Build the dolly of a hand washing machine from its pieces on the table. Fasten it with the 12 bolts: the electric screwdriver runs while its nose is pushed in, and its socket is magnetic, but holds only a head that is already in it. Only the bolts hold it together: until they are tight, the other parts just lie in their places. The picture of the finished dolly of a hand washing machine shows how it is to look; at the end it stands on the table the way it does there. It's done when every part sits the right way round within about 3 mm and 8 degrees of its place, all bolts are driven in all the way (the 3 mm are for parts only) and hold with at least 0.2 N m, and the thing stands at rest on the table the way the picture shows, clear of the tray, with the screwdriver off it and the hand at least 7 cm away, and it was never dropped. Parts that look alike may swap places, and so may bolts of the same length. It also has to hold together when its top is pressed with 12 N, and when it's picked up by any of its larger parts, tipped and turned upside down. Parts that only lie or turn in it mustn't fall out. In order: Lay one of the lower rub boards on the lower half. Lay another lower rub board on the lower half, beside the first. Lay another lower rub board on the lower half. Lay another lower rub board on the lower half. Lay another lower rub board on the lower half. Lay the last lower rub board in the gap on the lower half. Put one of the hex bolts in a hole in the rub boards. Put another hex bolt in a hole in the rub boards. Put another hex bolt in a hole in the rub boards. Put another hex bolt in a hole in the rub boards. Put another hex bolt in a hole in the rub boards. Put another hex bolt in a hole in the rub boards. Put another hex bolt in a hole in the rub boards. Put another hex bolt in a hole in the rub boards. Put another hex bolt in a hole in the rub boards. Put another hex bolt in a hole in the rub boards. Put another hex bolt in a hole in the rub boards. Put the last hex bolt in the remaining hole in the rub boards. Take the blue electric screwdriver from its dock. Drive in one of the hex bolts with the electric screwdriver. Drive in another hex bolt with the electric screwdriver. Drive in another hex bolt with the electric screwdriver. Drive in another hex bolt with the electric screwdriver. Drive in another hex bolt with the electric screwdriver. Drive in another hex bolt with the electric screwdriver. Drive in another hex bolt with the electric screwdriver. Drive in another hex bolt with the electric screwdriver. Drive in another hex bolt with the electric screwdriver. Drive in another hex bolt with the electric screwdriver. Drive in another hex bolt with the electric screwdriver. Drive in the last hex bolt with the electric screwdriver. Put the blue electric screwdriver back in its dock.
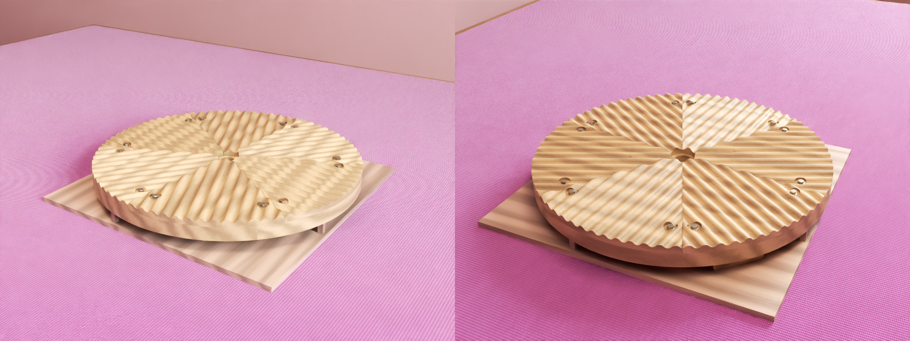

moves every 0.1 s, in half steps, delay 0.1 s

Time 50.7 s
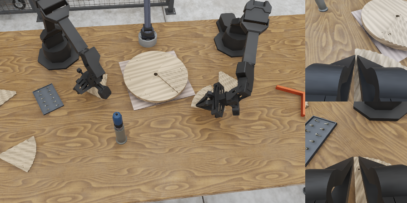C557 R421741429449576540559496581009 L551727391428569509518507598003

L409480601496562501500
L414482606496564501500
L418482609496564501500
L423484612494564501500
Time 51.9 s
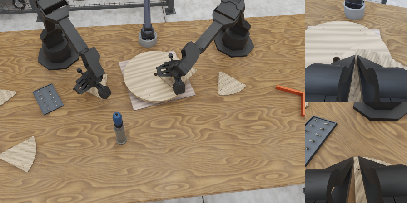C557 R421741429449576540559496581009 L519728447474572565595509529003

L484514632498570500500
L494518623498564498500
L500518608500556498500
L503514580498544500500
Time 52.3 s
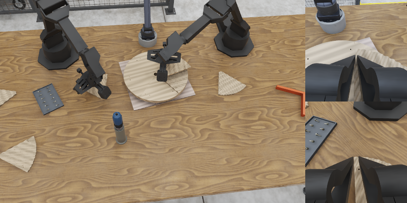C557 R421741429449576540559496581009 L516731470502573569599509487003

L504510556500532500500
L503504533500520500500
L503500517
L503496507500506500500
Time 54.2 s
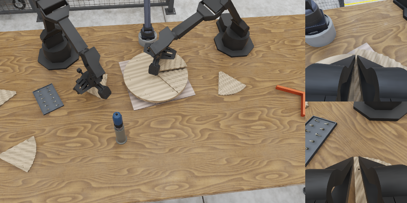C557 R421741429449576540559496581009 L516735477515573567596507471003

L493498494
L493496492
L494494491
L494494491
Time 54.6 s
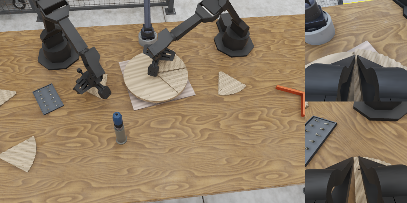C557 R421741429449576540559496581009 L516737477516573567595506471003

L497496493
L501498496500498502500
L501500496
L501500496
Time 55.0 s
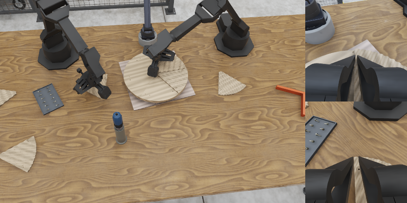C557 R421741429449576540559496581009 L516737476516573567595506470003

L501500496
hold
hold
hold
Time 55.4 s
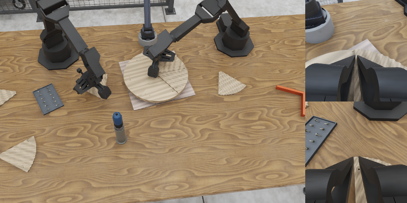C557 R421741429449576540559496581009 L516738476516573567596506471003

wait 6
L499486496
L497476495499500504500
L497468495499500506500
L497464495
L495464495500500508500
L495466495
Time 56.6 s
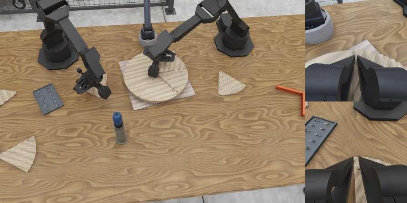C557 R421741429449576540559496581009 L516738476517572567595505471003

L495480495501498506500
L497494497501498504500
L497498497
L497502497500498502500
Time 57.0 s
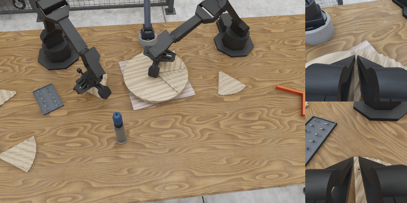C557 R421741429449576540559496581009 L516737476516571568596506471003

L498502498
hold
L501498496
hold
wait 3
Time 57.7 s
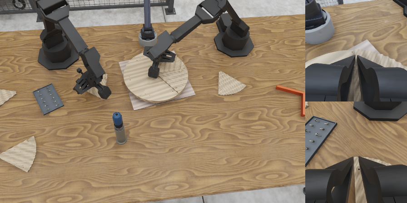C557 R421741429449576540559496581009 L516738476516571568596507471003

hold
hold
L501498496500500502514
L501498496500500502505
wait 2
L498494498
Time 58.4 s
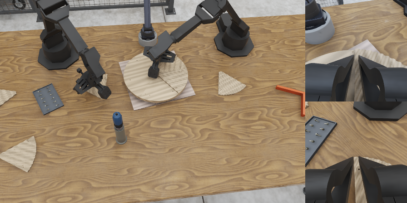C557 R421741429449576540559496581009 L516738476515571569596507471006

L495480497497500503500
L491462494494500507500
L489448496
L489436496
L490430498496500509500
L490432500
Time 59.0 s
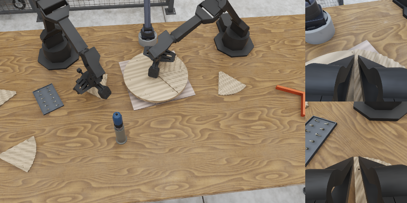C557 R421741429449576540559496581009 L516736476516571568596506472006

L490442500
hold
hold
hold
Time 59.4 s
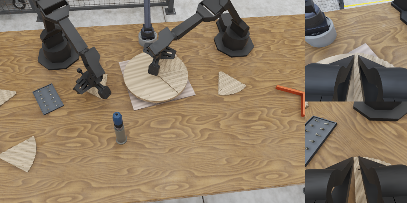C557 R421741429449576540559496581009 L516732476515571568596507472006

hold
hold
hold
hold
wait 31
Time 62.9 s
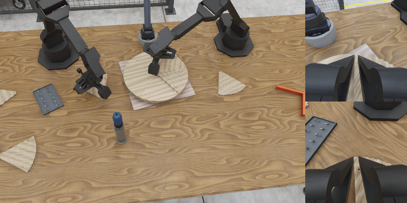C557 R421741429449576540559496581009 L516732476515571568596507471006

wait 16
R504498491
R507502487
R510510482497500497500
R513516478495500497500
R511518478
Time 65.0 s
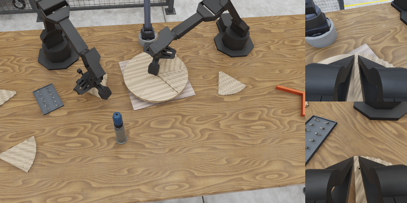C557 R421742428449576540559496581009 L516732476515572568596507471006

R510516482
R505512487496500499500
R501510494498500500500
R499508496
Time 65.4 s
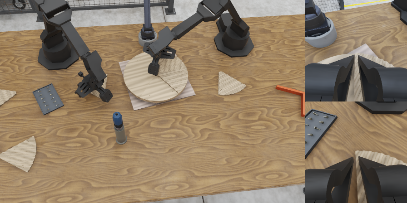C557 R422745427450577540558496581009 L516732476515572568596507471006

R500508498
R500506498
hold
hold
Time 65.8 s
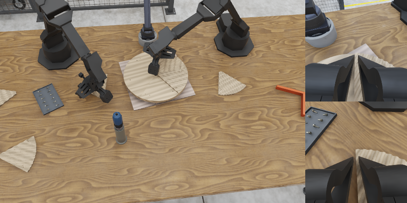C557 R422746427450577540558496581009 L516732476515572568596507471006

R500504498498500500503
R500504498498500500503
R502504498498500500496
hold
R499504496498502500494
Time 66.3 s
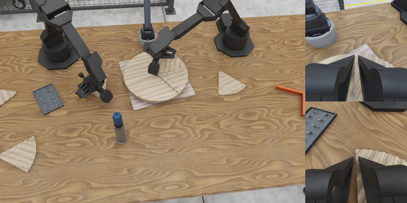C557 R422746427449577539558496581006 L516732476515572568596507471006

hold
hold
hold
hold
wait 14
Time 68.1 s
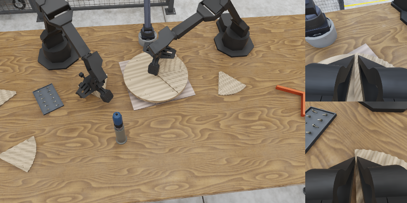C557 R422746427449577539558496582003 L516731476515572568596507471006

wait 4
R502496492497502497500 L499468496495496503500
R506486489495500495500 L505466487494488499504
R511474488 L516462471494472491500
R514462491 L531458449492456482500
R520446494 L548456428490436471500
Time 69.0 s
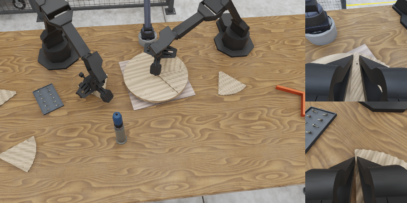C557 R423745427449577540558496582003 L518730473513572569598499483010

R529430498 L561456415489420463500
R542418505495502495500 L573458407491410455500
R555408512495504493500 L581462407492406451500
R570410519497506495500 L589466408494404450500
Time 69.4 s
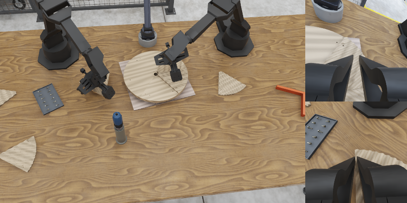C557 R426738428450577540558496581003 L527727462502572569594476523010

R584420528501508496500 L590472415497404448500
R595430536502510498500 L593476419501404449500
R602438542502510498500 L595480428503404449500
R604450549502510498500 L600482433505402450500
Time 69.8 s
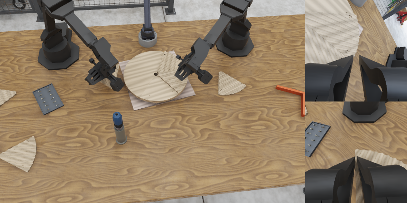C557 R438727432452576543563496578003 L542726448488573567556449565010

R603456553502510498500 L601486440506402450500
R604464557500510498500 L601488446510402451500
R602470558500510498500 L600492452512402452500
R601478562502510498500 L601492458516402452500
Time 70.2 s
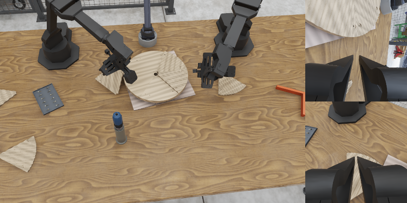C557 R456721442454576547568496573001 L560727438474574561488434574010

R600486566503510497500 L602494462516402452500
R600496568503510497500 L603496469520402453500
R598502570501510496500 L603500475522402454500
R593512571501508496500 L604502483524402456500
